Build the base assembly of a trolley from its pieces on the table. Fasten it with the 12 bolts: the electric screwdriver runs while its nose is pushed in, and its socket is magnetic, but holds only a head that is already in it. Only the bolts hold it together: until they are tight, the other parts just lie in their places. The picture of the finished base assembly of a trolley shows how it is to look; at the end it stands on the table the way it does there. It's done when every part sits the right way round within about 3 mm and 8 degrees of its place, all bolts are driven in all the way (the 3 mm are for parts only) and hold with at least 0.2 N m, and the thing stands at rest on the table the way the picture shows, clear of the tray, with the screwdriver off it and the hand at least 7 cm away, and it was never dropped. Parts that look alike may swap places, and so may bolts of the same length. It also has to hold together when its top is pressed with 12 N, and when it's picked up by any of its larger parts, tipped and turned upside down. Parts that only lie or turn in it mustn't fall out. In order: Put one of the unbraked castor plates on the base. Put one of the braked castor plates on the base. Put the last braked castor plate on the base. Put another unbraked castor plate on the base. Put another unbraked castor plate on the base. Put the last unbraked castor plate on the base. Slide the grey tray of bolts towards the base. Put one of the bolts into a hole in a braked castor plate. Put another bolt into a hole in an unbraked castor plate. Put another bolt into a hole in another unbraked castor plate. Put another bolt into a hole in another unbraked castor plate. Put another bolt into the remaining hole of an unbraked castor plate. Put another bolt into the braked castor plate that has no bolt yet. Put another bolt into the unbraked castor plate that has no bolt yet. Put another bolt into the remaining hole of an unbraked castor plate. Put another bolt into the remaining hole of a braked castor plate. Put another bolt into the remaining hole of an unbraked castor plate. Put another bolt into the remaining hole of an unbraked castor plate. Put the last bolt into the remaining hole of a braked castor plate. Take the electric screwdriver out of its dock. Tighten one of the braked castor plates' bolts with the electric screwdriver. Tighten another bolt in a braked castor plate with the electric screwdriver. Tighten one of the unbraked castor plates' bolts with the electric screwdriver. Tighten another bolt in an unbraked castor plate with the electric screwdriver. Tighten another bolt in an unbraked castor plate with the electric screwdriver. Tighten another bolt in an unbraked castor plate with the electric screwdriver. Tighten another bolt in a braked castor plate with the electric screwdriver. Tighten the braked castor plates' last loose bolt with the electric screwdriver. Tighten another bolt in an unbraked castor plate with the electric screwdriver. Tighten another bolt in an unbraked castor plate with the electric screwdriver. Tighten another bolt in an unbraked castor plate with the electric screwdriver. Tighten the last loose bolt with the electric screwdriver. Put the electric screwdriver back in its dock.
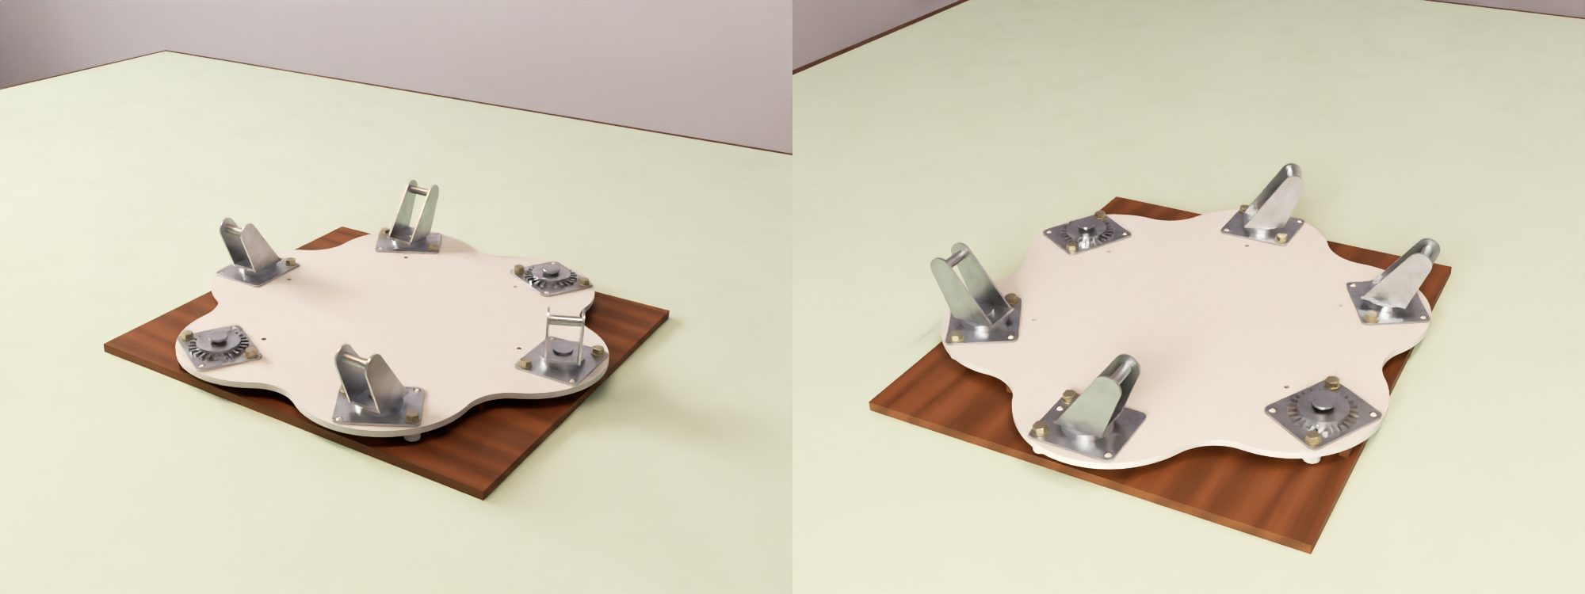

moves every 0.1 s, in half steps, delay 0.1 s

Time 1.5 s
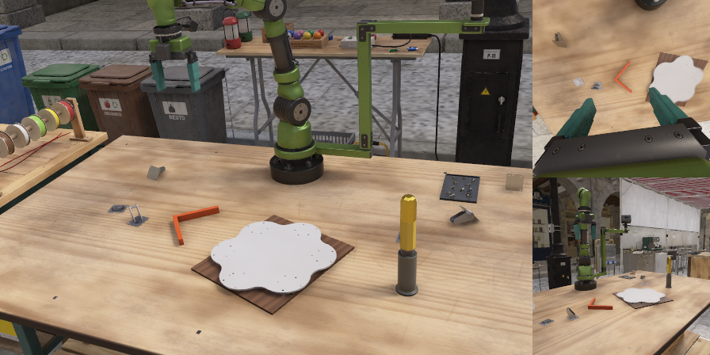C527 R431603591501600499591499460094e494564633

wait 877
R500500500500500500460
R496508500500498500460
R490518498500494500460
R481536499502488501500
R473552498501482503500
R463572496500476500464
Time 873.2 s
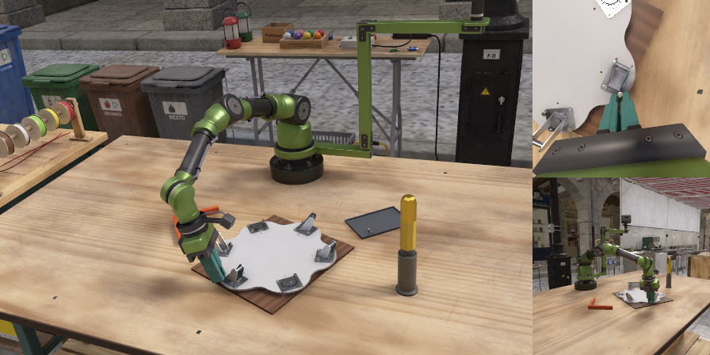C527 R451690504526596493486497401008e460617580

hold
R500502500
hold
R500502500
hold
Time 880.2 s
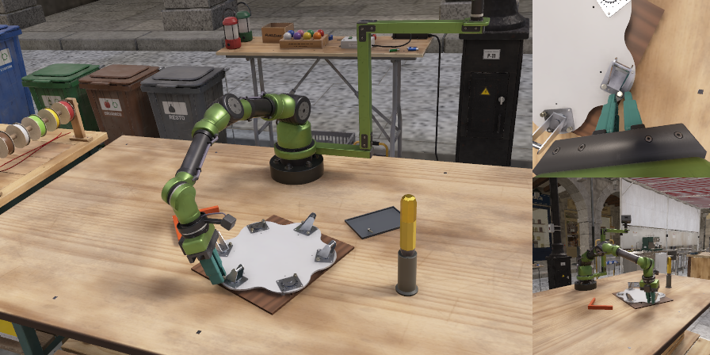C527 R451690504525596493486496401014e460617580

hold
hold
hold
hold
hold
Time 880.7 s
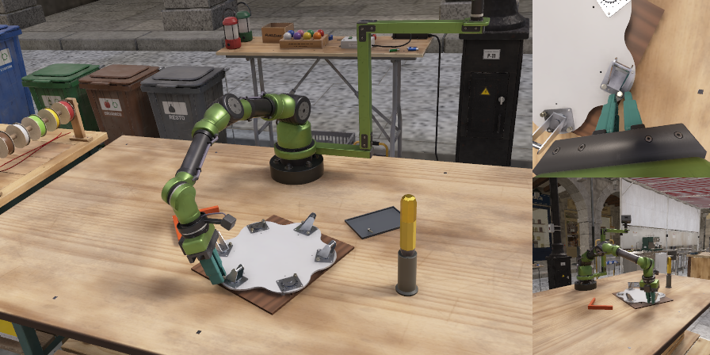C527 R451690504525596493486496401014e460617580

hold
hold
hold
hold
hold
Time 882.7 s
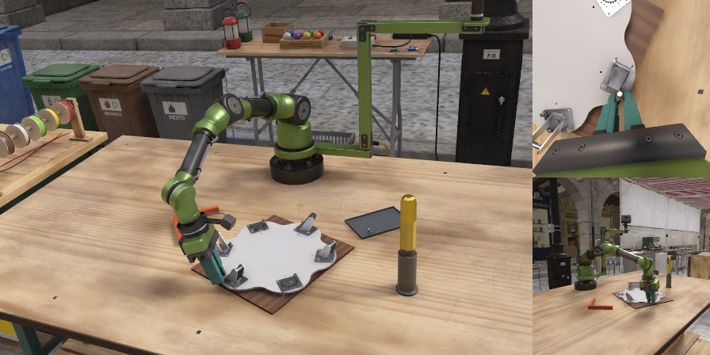C527 R451690504525596493486496401014e460617580

hold
hold
hold
hold
hold
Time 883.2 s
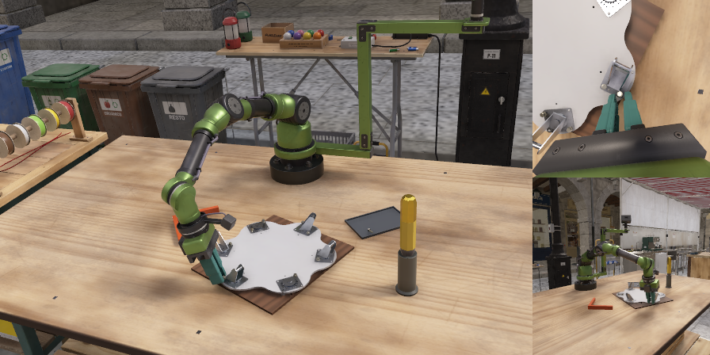C527 R451690504525596493486496401014e460617580

hold
hold
hold
hold
hold
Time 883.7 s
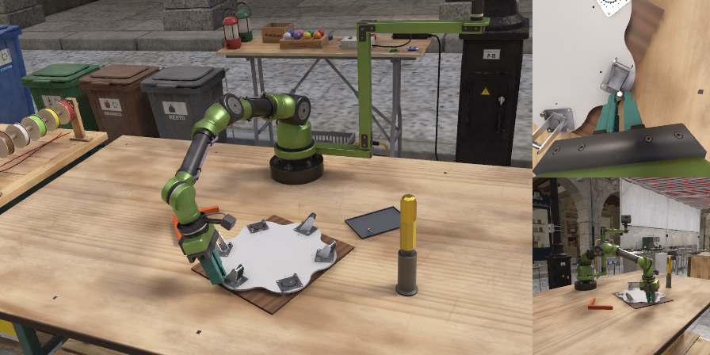C527 R451690504525596493486496401014e460617580

hold
hold
hold
hold
hold
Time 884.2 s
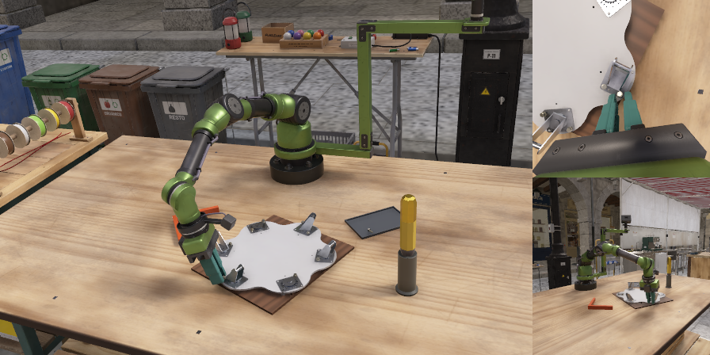C527 R451690504525596493486496401014e460617580

R500498500504500500500
R497492501507500498500
R495482502
R492470503
R492454503501502503500
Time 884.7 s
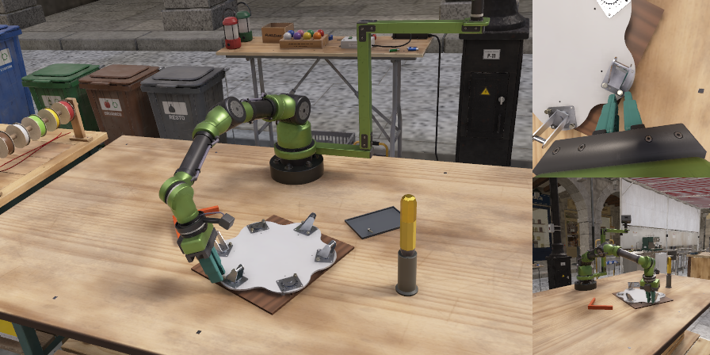C527 R451688504526596496486500401014e461618579

R499444508502506505500
R518448515501508509500
R538458523502512511500
R563474531503514514500
R582488538505518519500e537418536
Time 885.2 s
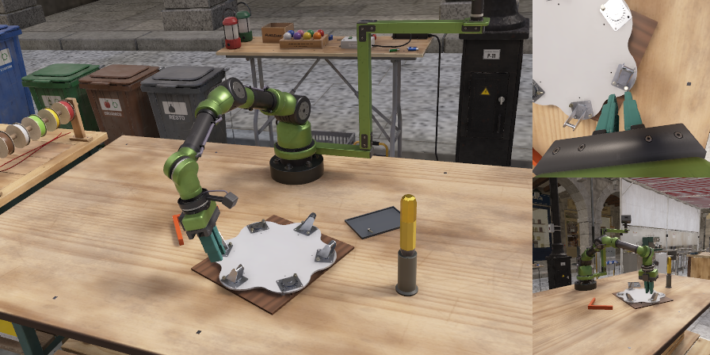C527 R456675508519598496479500402014e465600585

R590500544505518519500
R595504543505518519500
R596508546508520518500
R600508547508520518500
R598508545510520519500
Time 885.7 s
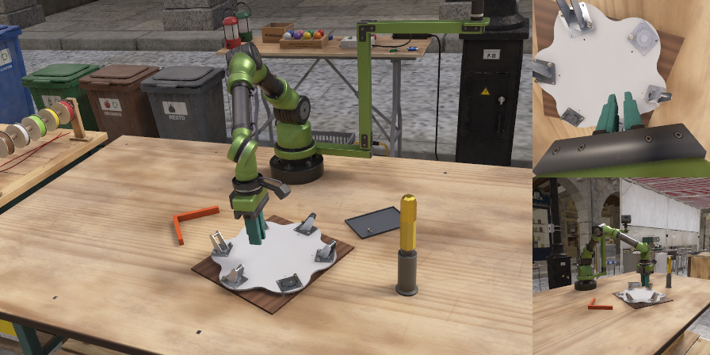C527 R480676520500600500462500408014e481585591

R600506541511518517500
R600506541511518517500
R597506542511520517500
R599506543511520517500e554502489
R598506545511520517500
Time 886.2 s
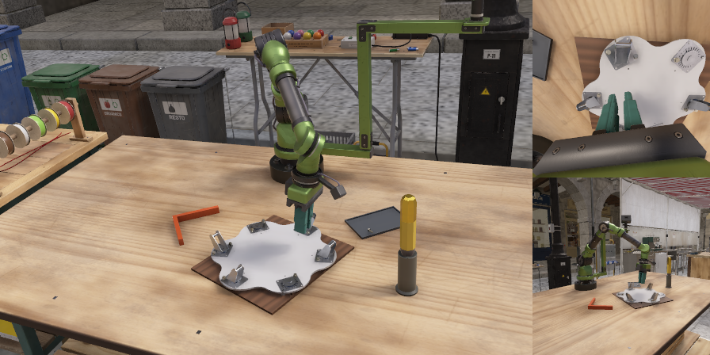C527 R507677531484598510446500416014e498582590

R595512543513518516500
R590516539513518516500
R585522540513520516500
R582526538512518513500
R569530533513516511500
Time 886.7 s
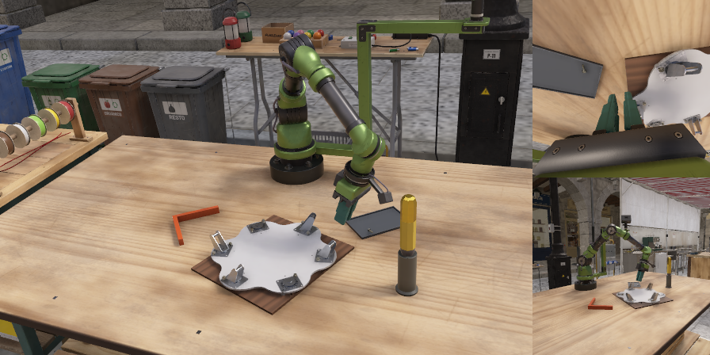C527 R531682543472593525432500426014e513588583

R554532526511514511500
R538530517508510507500
R526524510505506504500
R511516504
R503508503
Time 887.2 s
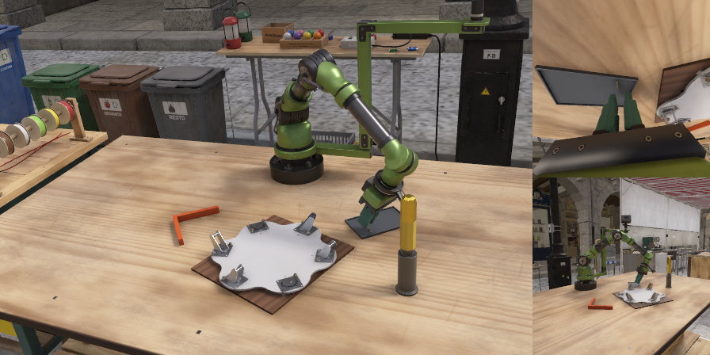C527 R543689548468588535426500433014e521596579

R499504502
hold
hold
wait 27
R498504499500502500500
R499508497
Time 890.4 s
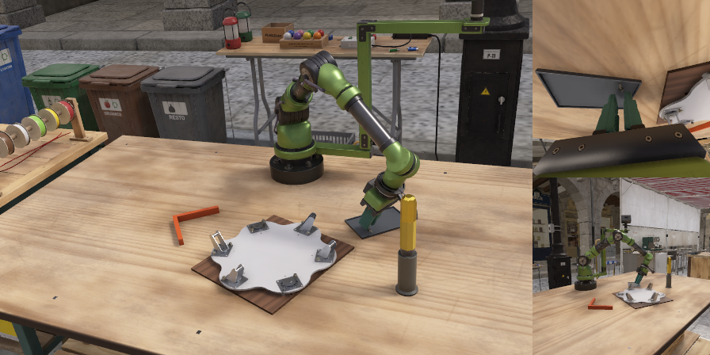C527 R543690548469588535426500433014e521596579

R499510497500502500500
R501512498500502500500
R501510498
R501506498
hold
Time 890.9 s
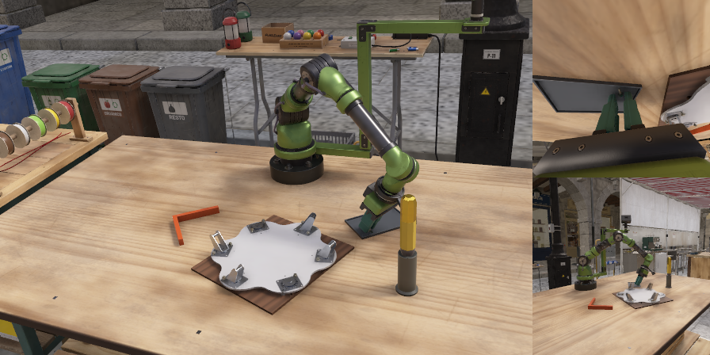C527 R543692548469588535425500434014e521597578

hold
R500500500500500500497
hold
hold
hold
R500500500500500500497
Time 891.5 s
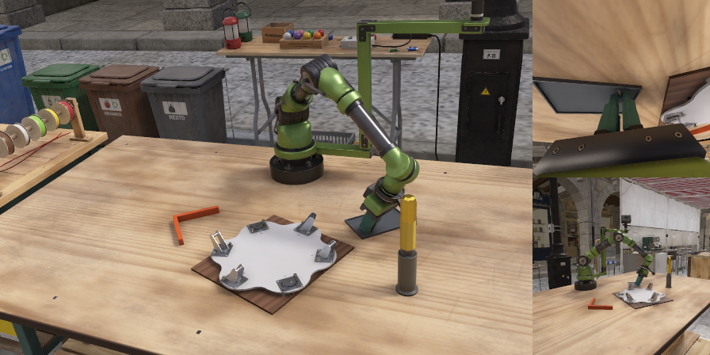C527 R543692548469588535425500434011e521597578

hold
R500500500500500500497
hold
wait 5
R500498500
R500496500
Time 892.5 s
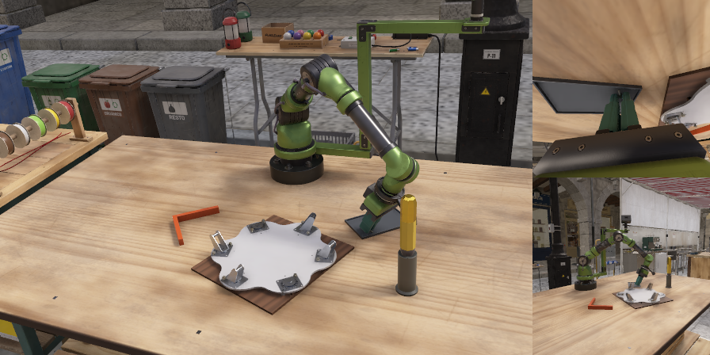C527 R543692548469588535425500434008e521597578

R498492499500496500500
R498486499500486500500e496494505
R500484500500474500500
R502488501500458500500
R506492502500446500500
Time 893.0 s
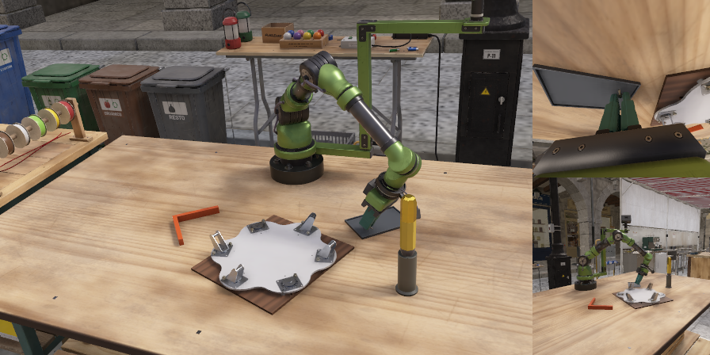C527 R543689548463588529438500421008e521595580

R510496502500440500500
R514498503500438500500
R515500506500436500500
R517498505500436500500e505482519
R519500505500436500500
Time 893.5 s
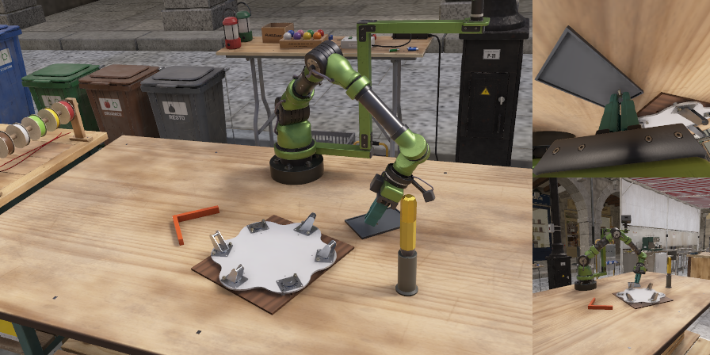C527 R546689549454588504492500400008e525590585

R517500505500436500500
R517500505500436500500
R519498505500438500500
R521498506500438500500
R519500507500438500500
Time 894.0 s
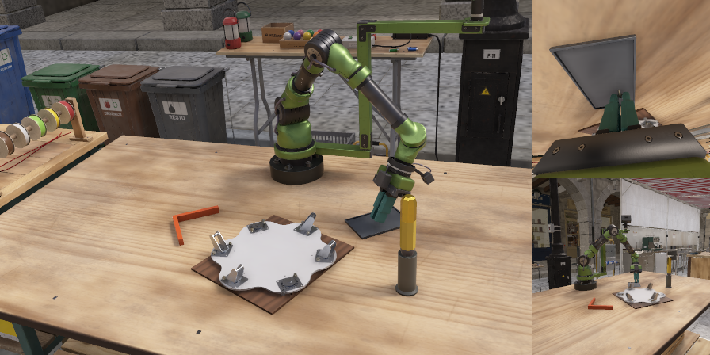C527 R551689550459588477549500413008e525584591

R517502505500438500500e483482515
R514504503500440500500
R510508502500450500500
R506510502500462500500
R504514501503476499500
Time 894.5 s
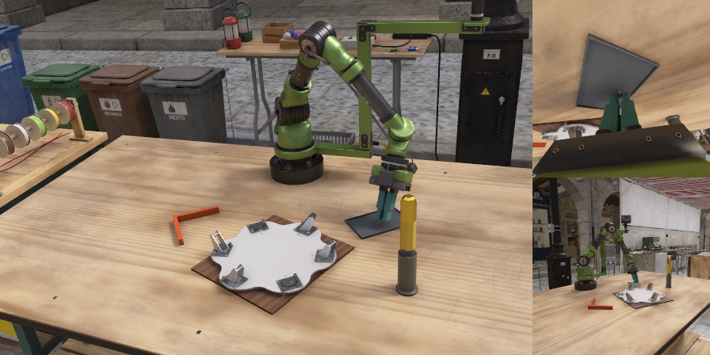C527 R554690551475588460585500447008e522581594

R500514500501488498500
R500510500500496500500
R500504500500500500506
R501500498500500500500
hold
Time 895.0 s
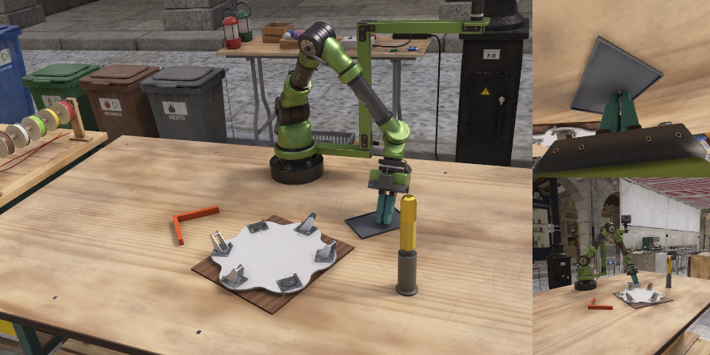C527 R554692551478589460587500452008e522581593

hold
hold
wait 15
R499500502505500498500
R501500503511500494500
R501500503524500488500
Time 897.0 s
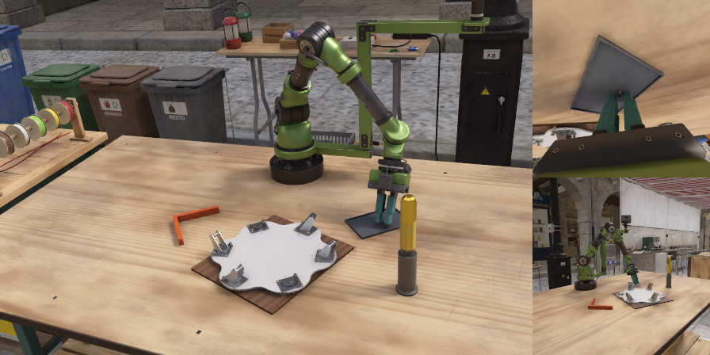C527 R554692551480591463587500451014e520581593

R502500505535500482500
R502500505541500477500
R502500505544500476500
R502498505544502476500
R502498505544500476500e431546456
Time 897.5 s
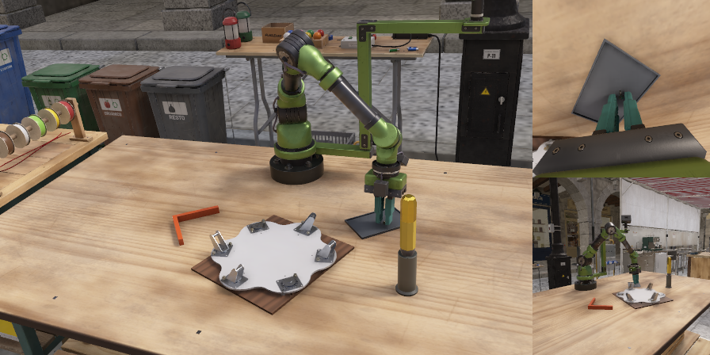C527 R555692552499600499587500451014e504586585

R502498505544500474500
R500498504544500474500
R501498503544500474500
R503498503544500474500
R503498503544500474500
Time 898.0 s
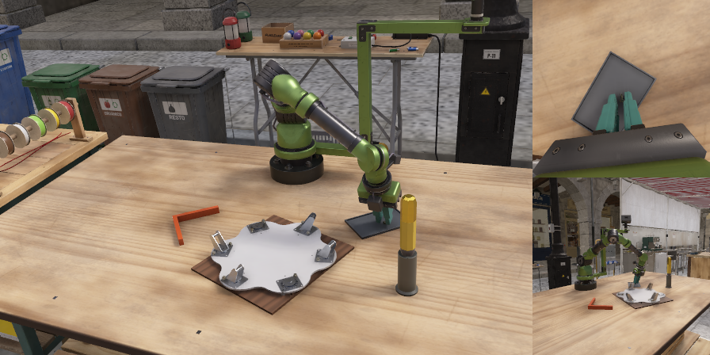C527 R556691553522590539587500451014e490601574

R501500503544500476500
R500500504544500476500
R500500504544500476500e490582470
R499500502544500476500
R500500500541500477500
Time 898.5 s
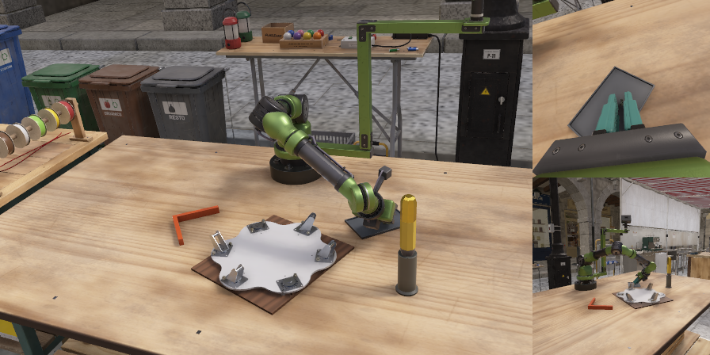C527 R556691554540560570587500450014e487622566

R502500501533500483500
R501500503521500489500
R499500502511500494500
hold
hold
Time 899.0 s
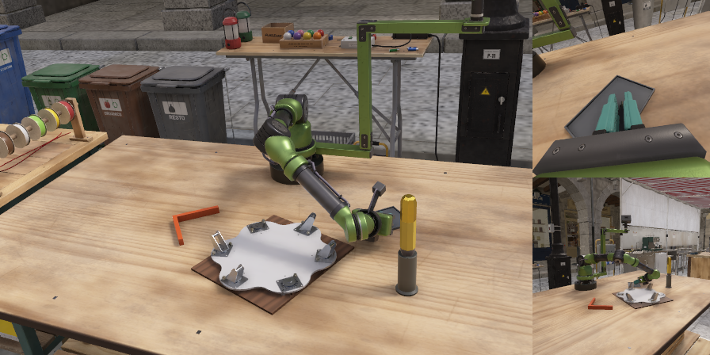C527 R556691554545542579587500450014e488631564

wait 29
R500502500
hold
R500502500
R498502499500500500497
hold
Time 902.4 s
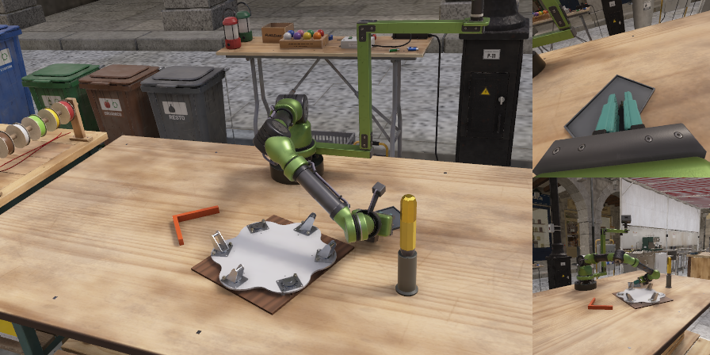C527 R556691554545542579587500450014e488631564

hold
R500500500500500500497
R502500501500500500497
hold
R500500500500500500497
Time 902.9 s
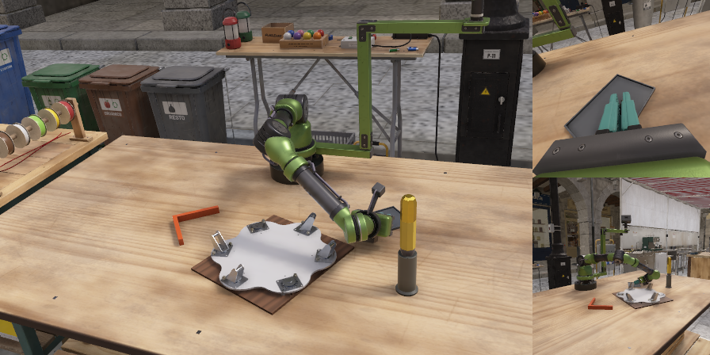C527 R556691554545542579587500450009e488631564

hold
hold
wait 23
R500496500
R496488499497500503500
R492478493491500505500
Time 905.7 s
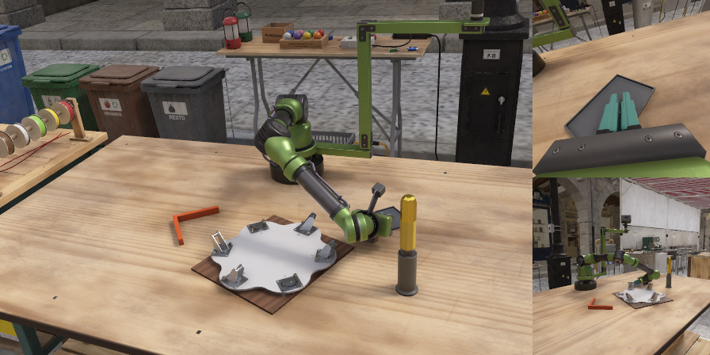C527 R556691554545543578587500450008e488630564

R484470485481500510500
R475462477473500515500
R468458472464500520500
R462456466458498524500e489414532
R455456461454492525500
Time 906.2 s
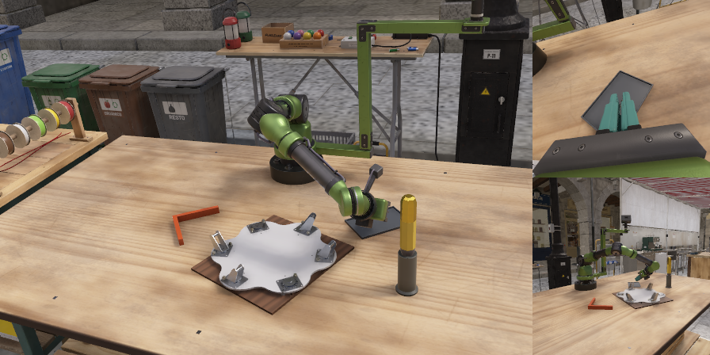C527 R550681549538565566587500450008e485612570

R450460459455486523500
R448464456457476522500
R447470454459466518500
R445476453461460513500
R440482451461456511500
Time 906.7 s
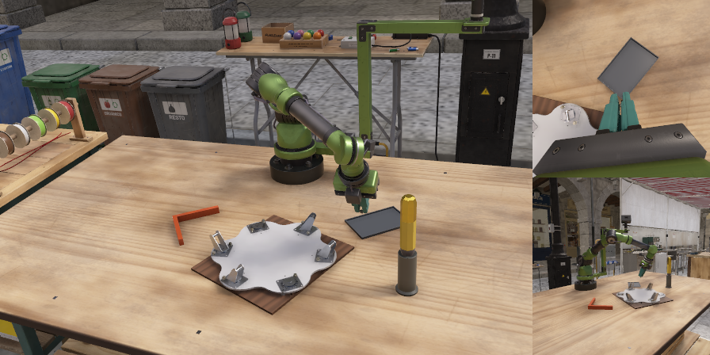C527 R536672537513592537595499470008e488596579

R437488447462454509500e483474526
R437492447462452504500
R438494446461452500500
R438496444463452496500
R439498442466450493500
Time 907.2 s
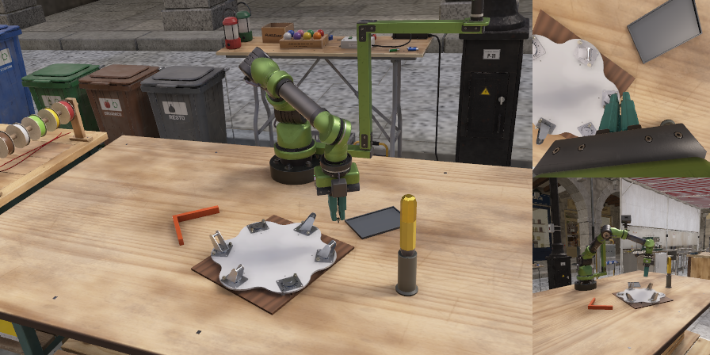C527 R519669523500600504599500513008e480590586

R439498442471448491500e442514516
R438500444478444491500
R438500446485440494500
R438502446493436497500
R438506444496434499500
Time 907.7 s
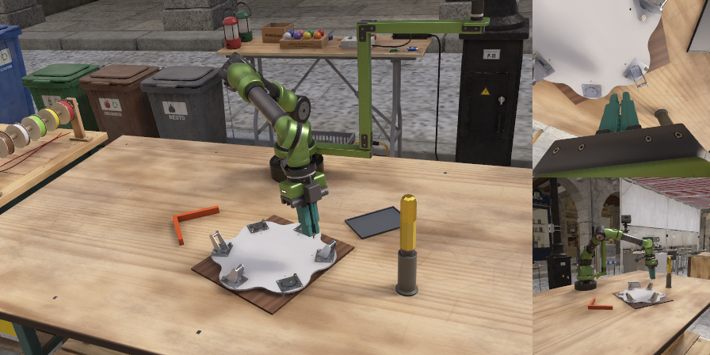C527 R503669508511598486579500561008e468598586

R439514442498434499500
R446522447500434500500
R454532454500436500500
R461544461499444502500
R473550470499454502500
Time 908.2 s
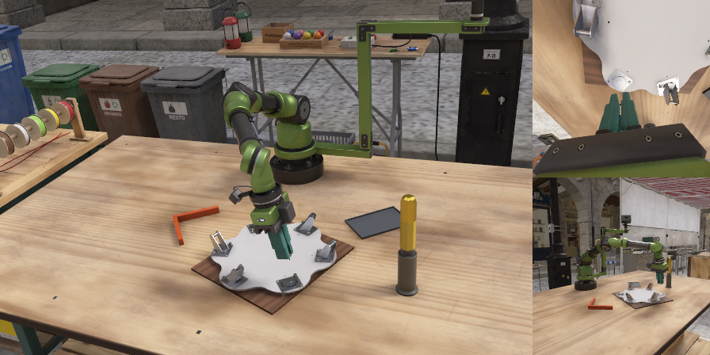C527 R488674494519598494532499595008e472615573

R485552483499468502500
R492546493499480502500
R495536496
R497524497
R500514500
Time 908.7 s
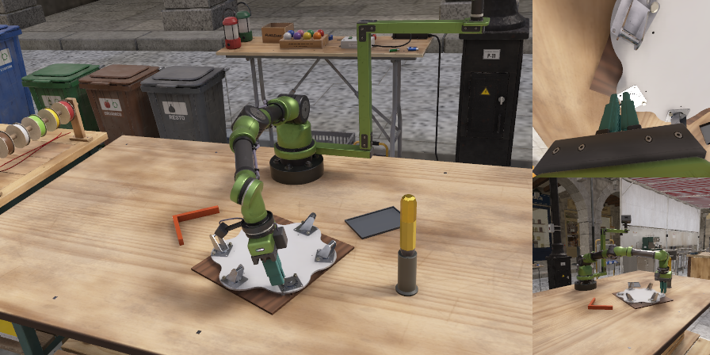C527 R485686491519598498511500599008e475624569

R500506500
hold
hold
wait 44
R500500500499500497500
R499502497496500494500
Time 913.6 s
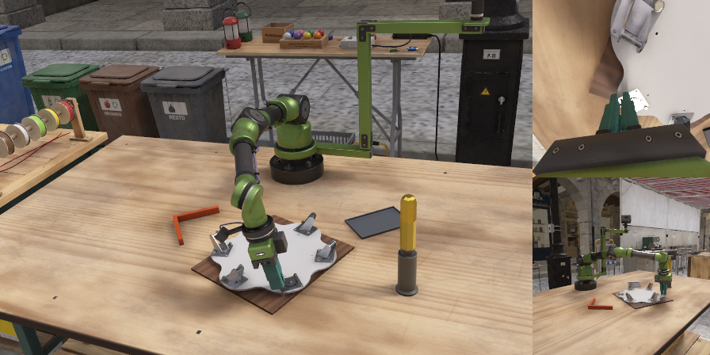C527 R485687491519598498511500599008e475624570

R499504497496500494500
hold
hold
R500502500
R499502502
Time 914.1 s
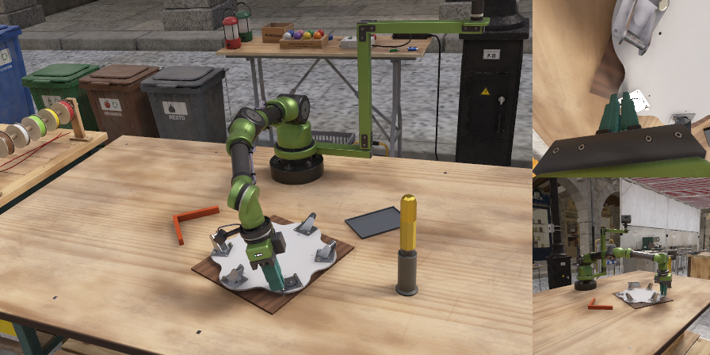C527 R485688490522598496511502599008e473624570

R498502499
hold
hold
hold
R502502501
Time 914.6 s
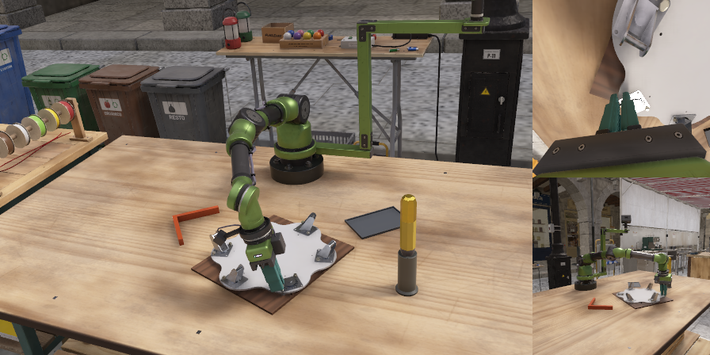C527 R485688490522598496511502599008e473625570

hold
R498500499
hold
R500500500
hold
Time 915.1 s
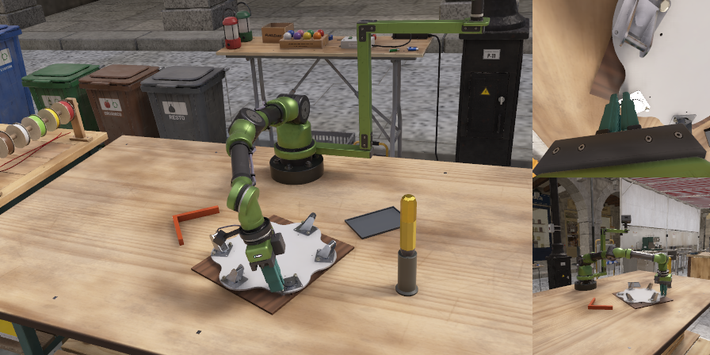C527 R485689490522598496511502599008e473625570

hold
R500500500
hold
hold
hold
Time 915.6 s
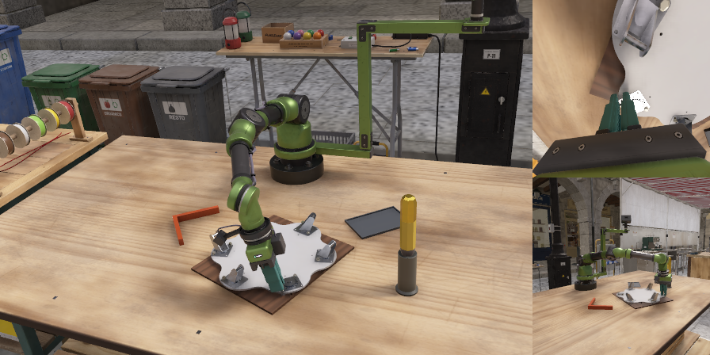C527 R485689490522598496511502599008e473625570

hold
hold
hold
hold
hold
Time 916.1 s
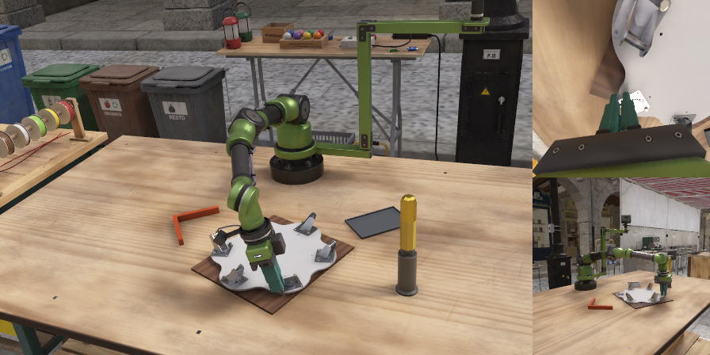C527 R485689490522598496511502599008e473625570

hold
hold
hold
hold
hold
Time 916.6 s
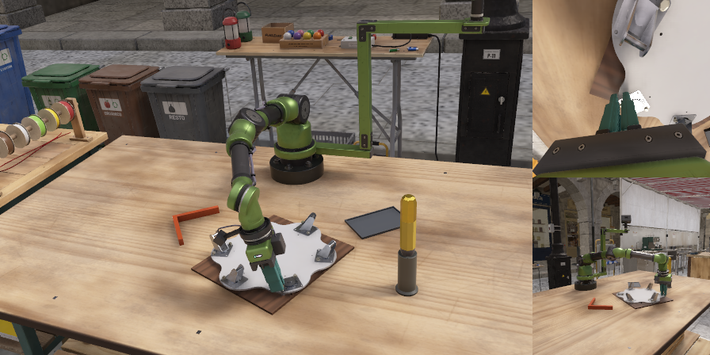C527 R485689490522598496511502599008e473625570

hold
hold
hold
hold
hold
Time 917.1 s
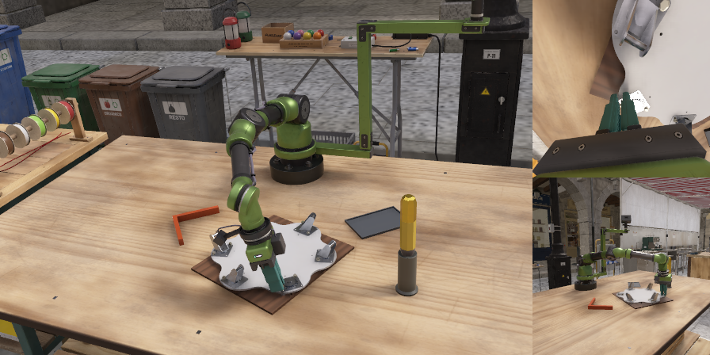C527 R485689490522598496511502599008e473625570

hold
hold
hold
hold
hold
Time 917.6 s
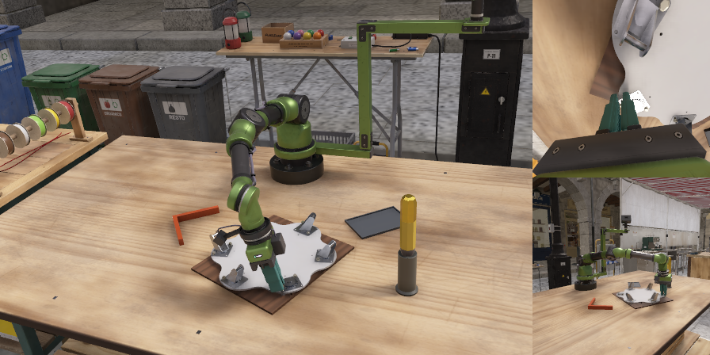C527 R485689490522598496511502599008e473625570

hold
hold
hold
hold
hold
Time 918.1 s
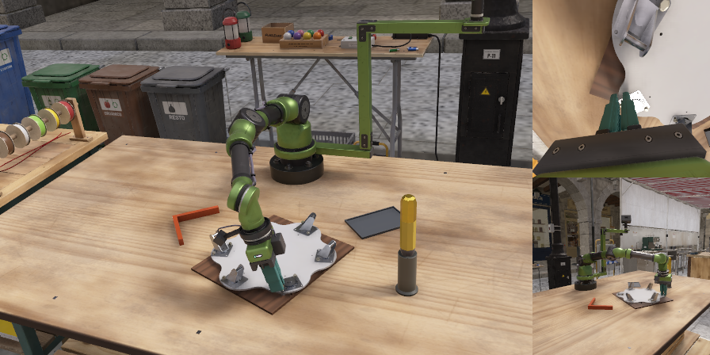C527 R485689490522598496511502599008e473625570

hold
hold
hold
hold
hold
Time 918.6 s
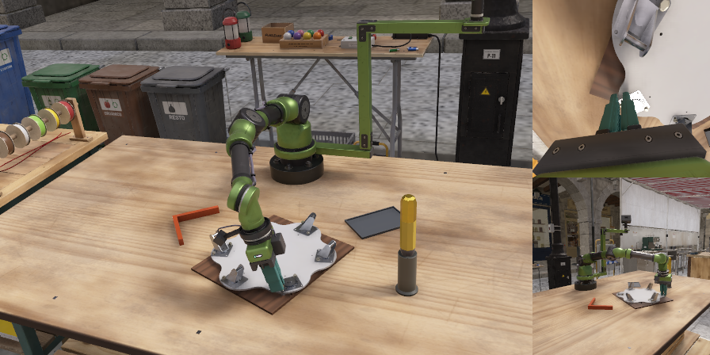C527 R485689490522598496511502599008e473625570

hold
hold
hold
hold
R500502500
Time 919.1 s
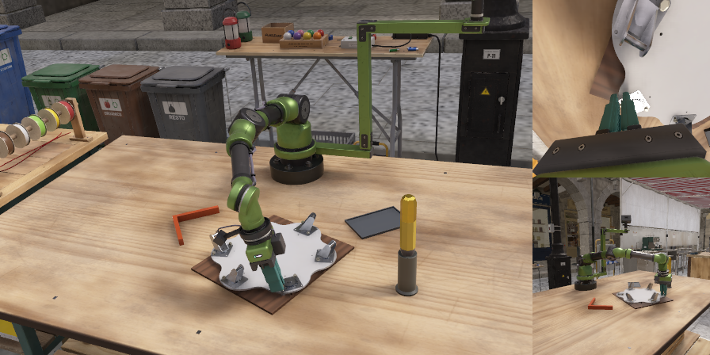C527 R485689490522598496511502599008e473625570

R500504500
hold
hold
R500500500499500497506
Re493506502
